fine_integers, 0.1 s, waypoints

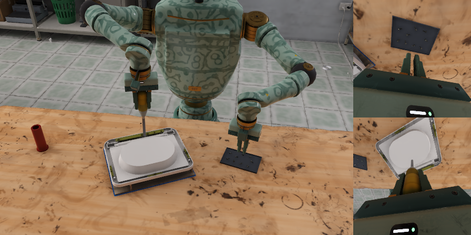R 535 -160 271, 0 -1 -100, 24 -97 1, 33. L 521 209 90, 0 1 -100, 28 96 0, 9. Base. Camera 1470 75 937, -79 -10 -60, -12 99 0
53491,-15973,27129,31081,3824,-39,3300,52119,20866,8979,-4486,-31052,-86,926,0,0,0

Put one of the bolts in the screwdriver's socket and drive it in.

53825,-10093,24888,31136,4013,-42,0,52144,20848,9018,-4501,-31057,-79,963,1,8,9
